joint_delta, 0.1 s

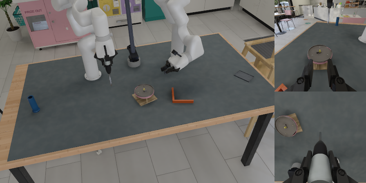R joints 31 -25 -10 126 -4 79 22, 395 -220 321, 0 1 -100, 1 -100 -1, 34. L joints 106 26 -113 167 100 98 -154, 355 146 161, 25 -94 -22, -97 -26 -1, 30. Camera 1552 -256 1082, -74 13 -66, 22 97 -6

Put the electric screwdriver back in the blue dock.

R470453464527475518446466 L476523444499429547504501
